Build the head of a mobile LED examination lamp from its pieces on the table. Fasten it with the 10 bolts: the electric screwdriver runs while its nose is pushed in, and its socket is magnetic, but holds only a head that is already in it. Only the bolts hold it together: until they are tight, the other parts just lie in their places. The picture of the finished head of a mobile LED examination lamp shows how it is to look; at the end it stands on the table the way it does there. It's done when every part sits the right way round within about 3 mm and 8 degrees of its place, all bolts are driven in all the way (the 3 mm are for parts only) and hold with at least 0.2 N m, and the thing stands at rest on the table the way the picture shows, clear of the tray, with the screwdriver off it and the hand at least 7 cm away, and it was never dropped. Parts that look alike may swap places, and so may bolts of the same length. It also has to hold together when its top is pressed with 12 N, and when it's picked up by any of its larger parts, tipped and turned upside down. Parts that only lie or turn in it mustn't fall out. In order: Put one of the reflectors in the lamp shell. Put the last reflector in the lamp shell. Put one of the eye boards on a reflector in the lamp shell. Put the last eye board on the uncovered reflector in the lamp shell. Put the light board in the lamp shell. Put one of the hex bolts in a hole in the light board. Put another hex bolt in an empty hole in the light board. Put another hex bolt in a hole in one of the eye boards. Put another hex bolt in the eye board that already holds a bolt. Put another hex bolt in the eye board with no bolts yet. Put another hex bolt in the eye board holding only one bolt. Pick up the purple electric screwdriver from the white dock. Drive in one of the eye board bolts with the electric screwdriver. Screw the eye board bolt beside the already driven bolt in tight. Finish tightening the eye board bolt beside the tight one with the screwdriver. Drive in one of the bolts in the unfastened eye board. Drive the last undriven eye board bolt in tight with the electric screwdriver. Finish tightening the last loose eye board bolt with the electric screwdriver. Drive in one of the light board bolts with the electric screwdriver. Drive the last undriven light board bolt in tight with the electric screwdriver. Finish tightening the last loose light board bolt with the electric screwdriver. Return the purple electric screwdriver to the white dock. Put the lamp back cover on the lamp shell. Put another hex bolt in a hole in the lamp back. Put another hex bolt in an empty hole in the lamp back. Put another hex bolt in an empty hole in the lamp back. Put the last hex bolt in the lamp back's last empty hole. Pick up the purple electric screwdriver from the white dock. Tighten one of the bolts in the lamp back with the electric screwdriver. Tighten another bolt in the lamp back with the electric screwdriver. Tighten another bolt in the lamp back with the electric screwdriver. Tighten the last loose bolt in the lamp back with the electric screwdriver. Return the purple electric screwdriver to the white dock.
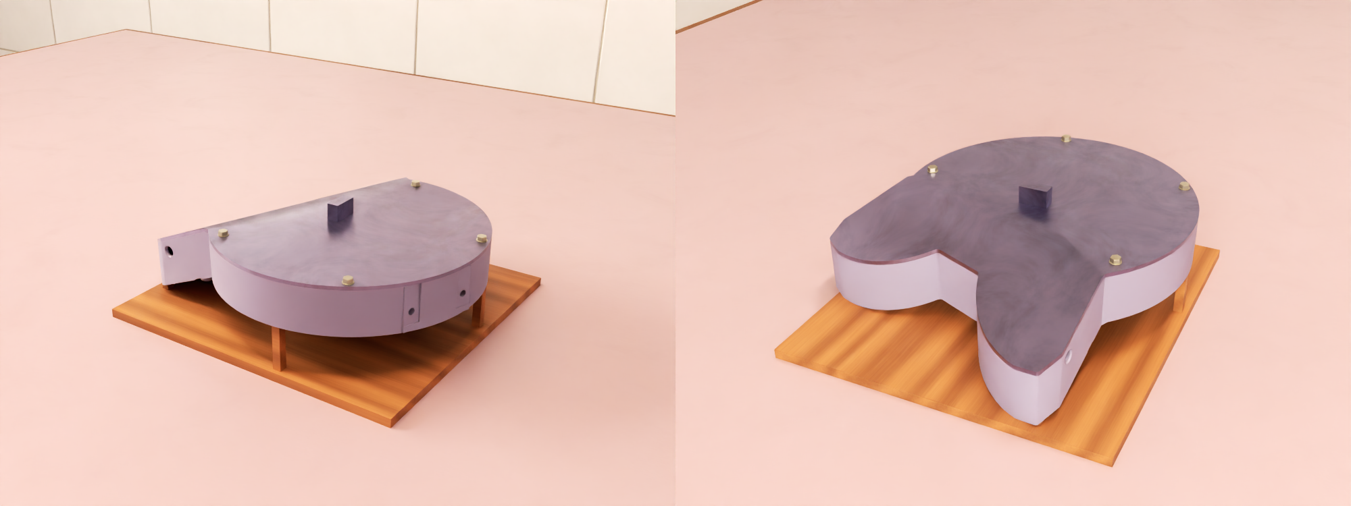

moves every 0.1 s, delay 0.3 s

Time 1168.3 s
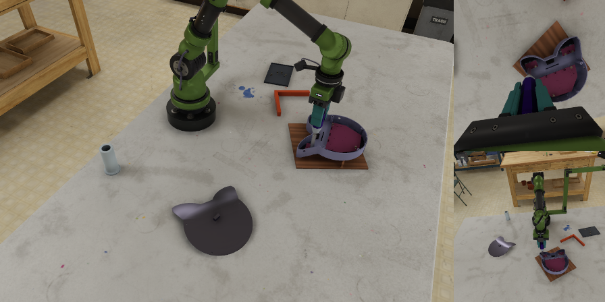C545 R570666450501600500556500583027e506580485

hold
hold
hold
hold
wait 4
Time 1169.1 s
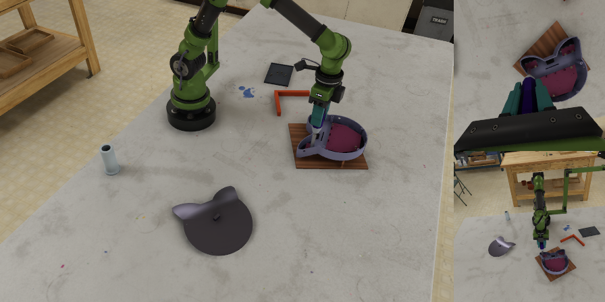C545 R570666450501600500556500583027e506580485

hold
hold
hold
hold
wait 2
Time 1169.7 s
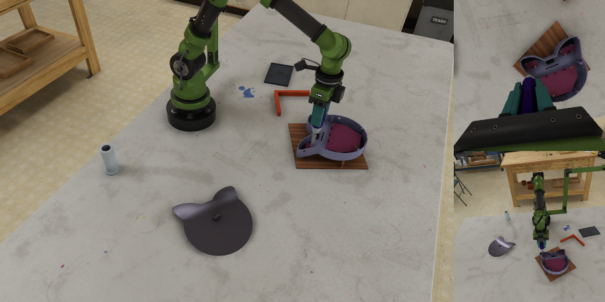C545 R570666450501600500556500583027e506580485

hold
hold
hold
hold
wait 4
